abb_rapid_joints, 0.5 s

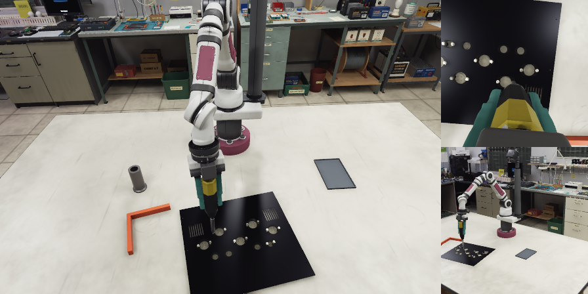R joints 10 28 100 -8 50 -39, 438 -64 147, 16 4 -99, 21 -98 0, 33. Camera 883 -28 675, -78 -1 -62, 2 100 -3
MoveAbsJ [10.1,28.4,100.5,-8.1,49.6,-38.7], vmax, fine, tool0;
g_MoveTo 33.1;

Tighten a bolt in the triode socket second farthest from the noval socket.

MoveAbsJ [10.1,28.5,100.6,-7.9,49.2,-38.6], vmax, fine, tool0;
g_MoveTo 0.4;
